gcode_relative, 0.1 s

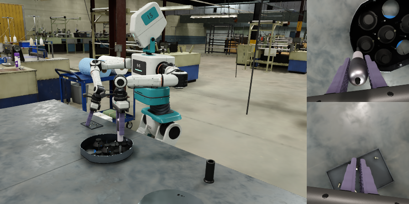R 486 -123 778, 33 -10 -94, -29 -96 0, 9. L 472 437 924, 1 1 -100, -10 -100 -1, 36. Base. Camera 932 1530 1409, -49 -83 -27, -86 50 3

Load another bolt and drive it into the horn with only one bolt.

T1 G91 G1 X0.0 Y0.0 Z0.0 A0.0 B0.0 C0.0 S9.6
T2 G91 G1 X0.0 Y0.0 Z0.0 A0.0 B0.0 C0.0 S0.4
